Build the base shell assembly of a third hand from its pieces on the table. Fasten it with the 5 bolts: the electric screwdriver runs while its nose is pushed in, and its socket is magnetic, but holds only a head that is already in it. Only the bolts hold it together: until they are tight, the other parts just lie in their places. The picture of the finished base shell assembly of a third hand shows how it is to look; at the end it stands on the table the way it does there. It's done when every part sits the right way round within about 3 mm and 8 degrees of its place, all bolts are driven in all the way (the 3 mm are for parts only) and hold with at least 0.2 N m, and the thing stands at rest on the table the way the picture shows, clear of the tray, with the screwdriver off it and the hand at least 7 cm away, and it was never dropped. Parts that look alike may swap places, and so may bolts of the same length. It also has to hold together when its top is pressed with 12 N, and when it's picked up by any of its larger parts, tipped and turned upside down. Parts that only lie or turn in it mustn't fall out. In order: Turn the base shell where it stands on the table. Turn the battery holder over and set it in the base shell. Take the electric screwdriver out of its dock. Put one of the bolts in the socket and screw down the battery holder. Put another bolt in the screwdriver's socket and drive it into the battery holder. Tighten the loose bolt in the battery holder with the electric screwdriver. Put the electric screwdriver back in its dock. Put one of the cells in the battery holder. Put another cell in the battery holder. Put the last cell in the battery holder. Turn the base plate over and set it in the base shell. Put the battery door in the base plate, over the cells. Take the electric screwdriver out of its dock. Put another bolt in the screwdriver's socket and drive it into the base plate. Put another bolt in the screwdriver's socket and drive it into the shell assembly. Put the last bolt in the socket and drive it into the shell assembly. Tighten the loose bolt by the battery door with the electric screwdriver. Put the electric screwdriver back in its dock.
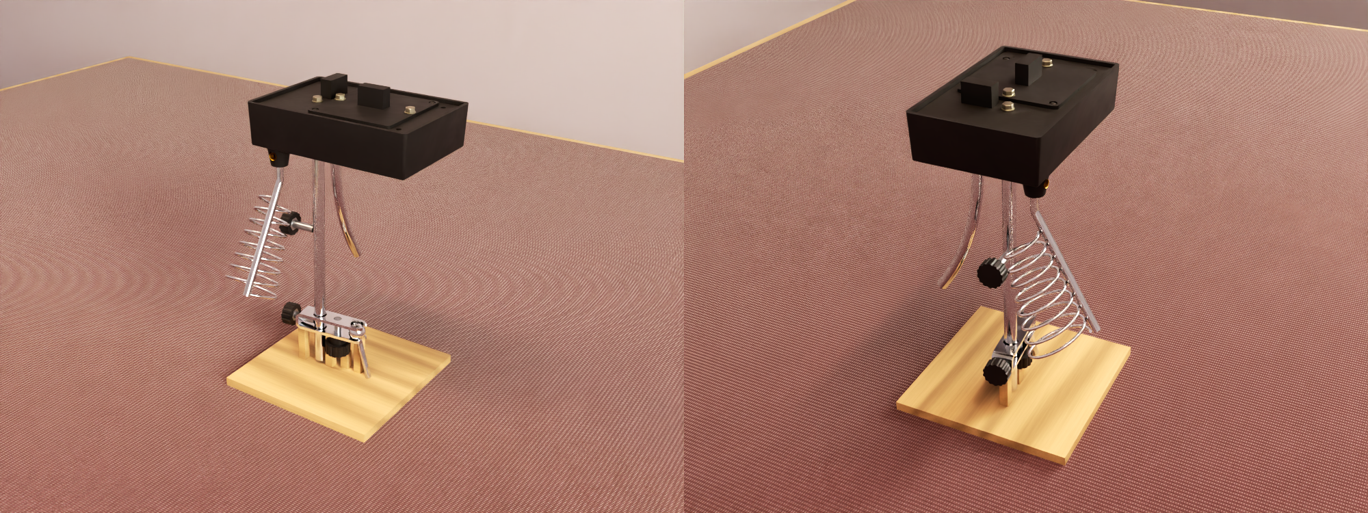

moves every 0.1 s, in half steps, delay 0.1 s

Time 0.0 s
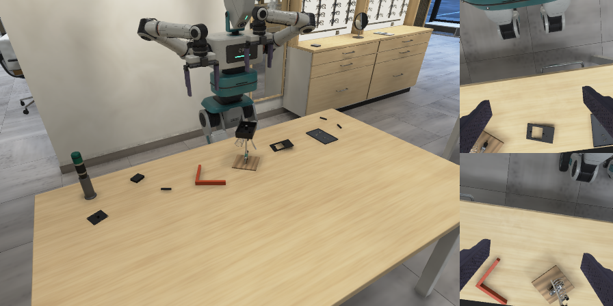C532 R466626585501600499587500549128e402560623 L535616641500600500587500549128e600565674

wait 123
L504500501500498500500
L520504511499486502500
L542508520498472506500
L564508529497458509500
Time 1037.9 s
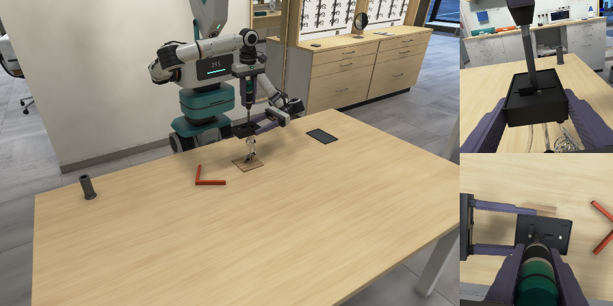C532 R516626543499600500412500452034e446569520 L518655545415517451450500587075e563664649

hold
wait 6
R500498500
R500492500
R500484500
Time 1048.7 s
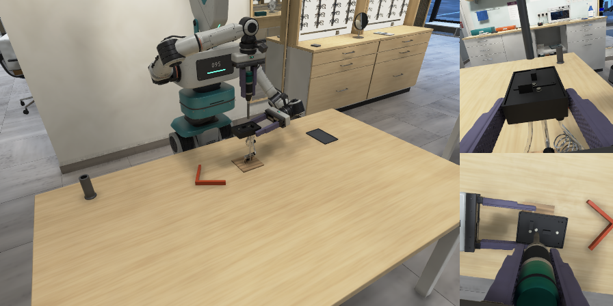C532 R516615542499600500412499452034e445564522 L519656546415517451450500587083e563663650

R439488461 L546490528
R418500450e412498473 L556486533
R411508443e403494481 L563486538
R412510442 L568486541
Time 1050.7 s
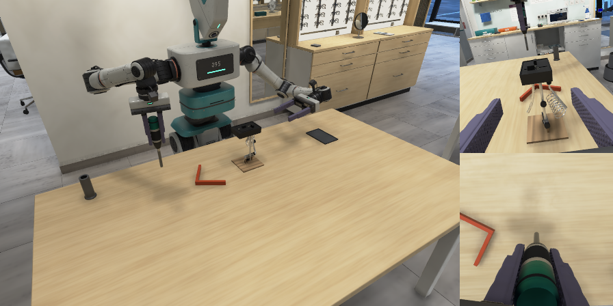C532 R428636480499600501405499470034e371590524 L556648566415518451450500587097e575652662

R418524443498508499500
R418524450498508499500
R418522460497508501500
R418514473497508501500 L500500500
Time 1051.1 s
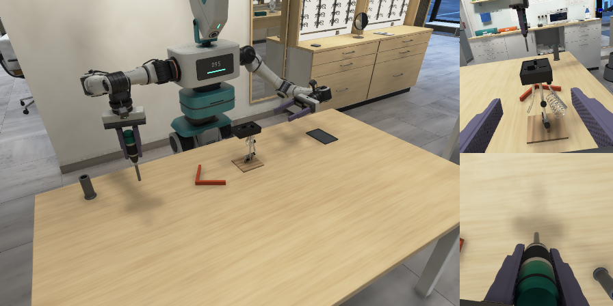C532 R407643467499600501403499476034e366594528 L556648566415518451450500587097e575652662

R416508485499510502500
R415504497500510500500
R415500510500510500500
R417498523499510502500
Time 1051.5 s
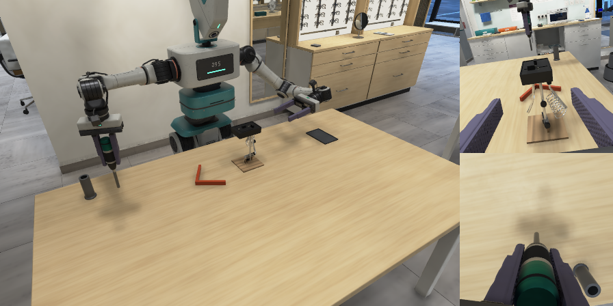C532 R388646464499600501401499483034e360597534 L556648566415518451450500587097e575652662

R418498538499510502500
R416496550500510500500
R414490558500512500500e463532555
R415486560502512501500
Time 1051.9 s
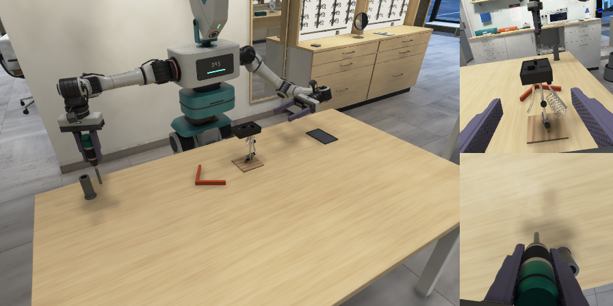C532 R371646472499600501400499490034e353601542 L556648566415517451450500587097e575652662

R422486558502510501500
R431486549502510501500
R446488535e485498533
R468492519502504501500
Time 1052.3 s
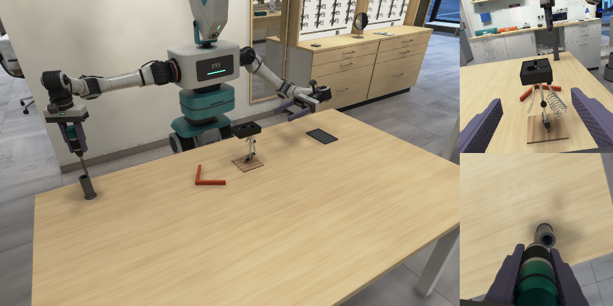C532 R354643484499600501400499499034e347606554 L556648566415518451450500587097e575653662

R487496506
R497498501
hold
hold
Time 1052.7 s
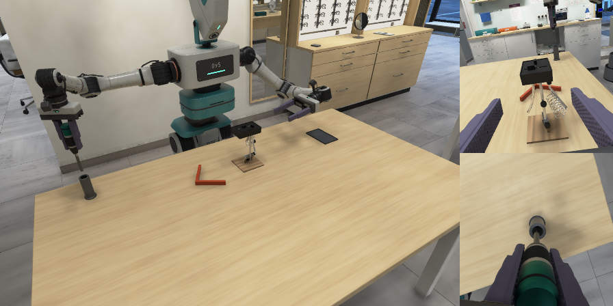C532 R349642487499600502400499501034e346605556 L556648566415518451450500587097e575653662

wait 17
R500502500
R497516501e495494515
R497534501498500499500
R499550502e489486528
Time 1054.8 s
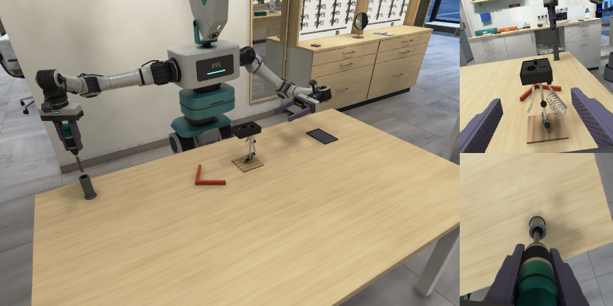C532 R349644487498600502400498501034e346605557 L556648566415518451450500587097e575652662

R499560502
R497560501
R499560502
R501560503
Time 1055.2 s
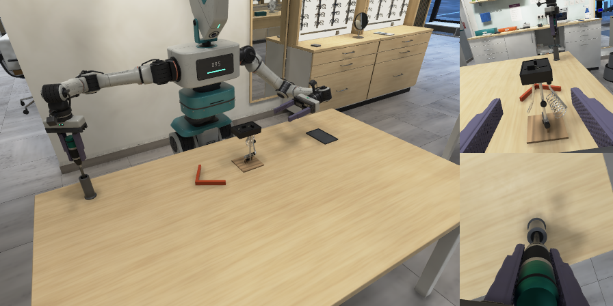C532 R349657487499600501400499501034e344603562 L556648566415518451450500587097e575652662

R499558502
R499544502
R501530503
R502518501
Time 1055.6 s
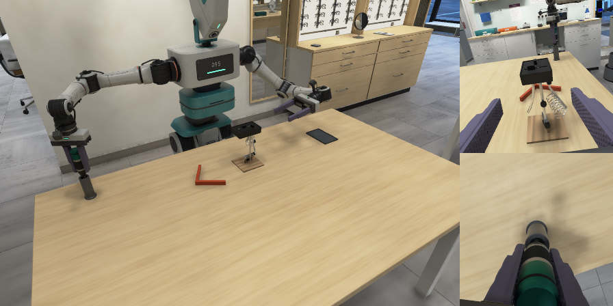C532 R349670488499600501400499500034e343603564 L556648566415518451450500587097e575652662

R501510498
R500504500
hold
hold
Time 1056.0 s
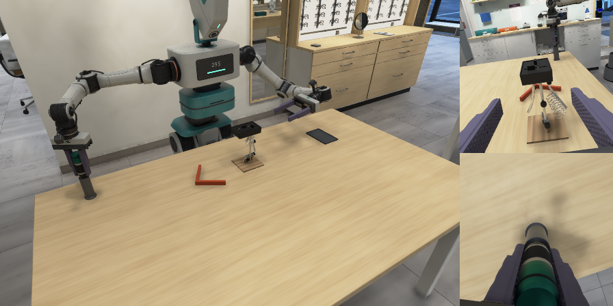C532 R349673487499600501400499500034e343603564 L556648566415518451450500587097e575652662

R502500501
hold
hold
R502500501500500500522
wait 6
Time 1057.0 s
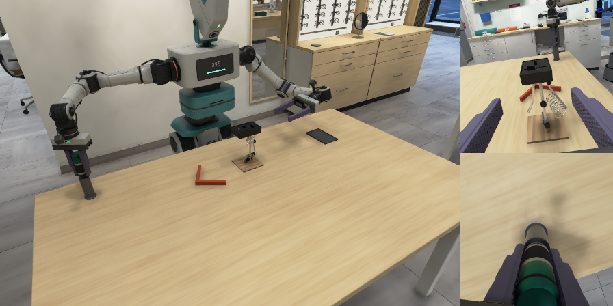C532 R348673487498600501400498501034e343603564 L556648566415518451450500587097e575652662

hold
hold
R500488500
R498470499e501504498
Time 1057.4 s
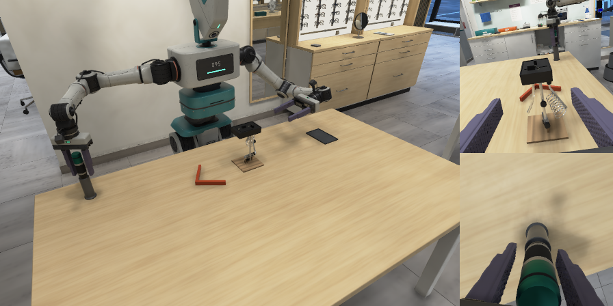C532 R349673488499600501400499500056e343603564 L556648566415518451450500587097e575652662

R498452499
R498438499
R500430500
R502428501502500501500
